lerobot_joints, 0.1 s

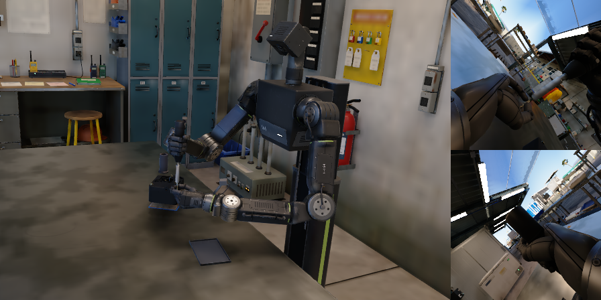R joints 37 9 -38 91 102 -35 24, 513 126 319, -39 92 7, 92 37 16, 0, tips 30 54 86, 16 29 61, 5 27 61, -7 24 58, -18 23 57. L joints 5 23 -23 97 135 -14 -16, 536 72 157, 26 -95 16, -96 -27 -1, 0, tips 15 -31 90, 16 -48 91, 6 -38 53, -8 -36 47, -18 -35 43. Torso joints 714. Base. Camera 1021 1375 699, -43 -86 -28, -90 43 6
{"right_j1.pos": 37.3, "right_j2.pos": 9.5, "right_j3.pos": -38.2, "right_j4.pos": 90.6, "right_j5.pos": 101.6, "right_j6.pos": -35.4, "right_j7.pos": 24.2, "right_grip.pos": 0, "right_thumb_x.pos": 30.5, "right_thumb_y.pos": 53.8, "right_thumb_z.pos": 86.1, "right_index_x.pos": 16.5, "right_index_y.pos": 28.7, "right_index_z.pos": 61.3, "right_middle_x.pos": 5.1, "right_middle_y.pos": 27.4, "right_middle_z.pos": 61.1, "right_ring_x.pos": -7.3, "right_ring_y.pos": 23.6, "right_ring_z.pos": 58.2, "right_little_x.pos": -17.9, "right_little_y.pos": 22.9, "right_little_z.pos": 57.3, "left_j1.pos": 5.3, "left_j2.pos": 23.0, "left_j3.pos": -23.0, "left_j4.pos": 97.0, "left_j5.pos": 135.1, "left_j6.pos": -14.4, "left_j7.pos": -15.9, "left_grip.pos": 0, "left_thumb_x.pos": 14.8, "left_thumb_y.pos": -30.5, "left_thumb_z.pos": 90.3, "left_index_x.pos": 15.8, "left_index_y.pos": -47.7, "left_index_z.pos": 91.2, "left_middle_x.pos": 5.6, "left_middle_y.pos": -37.8, "left_middle_z.pos": 53.0, "left_ring_x.pos": -8.5, "left_ring_y.pos": -35.9, "left_ring_z.pos": 46.8, "left_little_x.pos": -18.1, "left_little_y.pos": -34.8, "left_little_z.pos": 42.8, "t1.pos": 714.5, "forward.pos": 0.0, "left.pos": 0.0, "turn_left.pos": 0.0}

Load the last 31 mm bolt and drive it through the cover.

{"right_j1.pos": 37.5, "right_j2.pos": 9.6, "right_j3.pos": -38.3, "right_j4.pos": 90.7, "right_j5.pos": 101.4, "right_j6.pos": -35.5, "right_j7.pos": 24.4, "right_grip.pos": 0, "right_thumb_x.pos": 28.3, "right_thumb_y.pos": 62.6, "right_thumb_z.pos": 80.2, "right_index_x.pos": 18.4, "right_index_y.pos": 37.7, "right_index_z.pos": 43.4, "right_middle_x.pos": 5.5, "right_middle_y.pos": 36.4, "right_middle_z.pos": 47.1, "right_ring_x.pos": -8.6, "right_ring_y.pos": 34.5, "right_ring_z.pos": 43.2, "right_little_x.pos": -19.4, "right_little_y.pos": 34.1, "right_little_z.pos": 38.4, "left_j1.pos": 5.3, "left_j2.pos": 23.0, "left_j3.pos": -22.9, "left_j4.pos": 97.0, "left_j5.pos": 135.1, "left_j6.pos": -14.5, "left_j7.pos": -16.0, "left_grip.pos": 11, "left_thumb_x.pos": 14.8, "left_thumb_y.pos": -24.5, "left_thumb_z.pos": 90.3, "left_index_x.pos": 14.9, "left_index_y.pos": -54.2, "left_index_z.pos": 91.2, "left_middle_x.pos": 5.6, "left_middle_y.pos": -37.6, "left_middle_z.pos": 58.2, "left_ring_x.pos": -8.5, "left_ring_y.pos": -34.3, "left_ring_z.pos": 51.4, "left_little_x.pos": -17.6, "left_little_y.pos": -33.3, "left_little_z.pos": 46.3, "t1.pos": 714.6, "forward.pos": 0.0, "left.pos": 0.1, "turn_left.pos": 0.0}
